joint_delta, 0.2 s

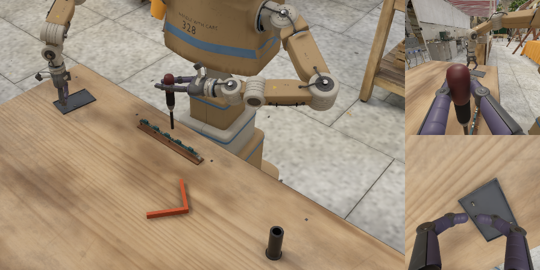R joints 102 44 -127 74 -63 15 -97, 441 -432 41, -1 0 -100, -78 -63 1, 14, tips 0 -15 130, 0 15 130. L joints 63 54 -75 123 -13 11 160, 366 29 275, 14 -98 -11, -99 -15 2, 9, tips 0 -12 148, 0 -37 157. Torso joints 452. Base. Camera 1352 844 1178, -61 -42 -67, -56 83 -1

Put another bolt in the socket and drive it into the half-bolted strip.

R452503533466504480473499t500500500i500500500 L501500500500500500499491t512456463i488557486
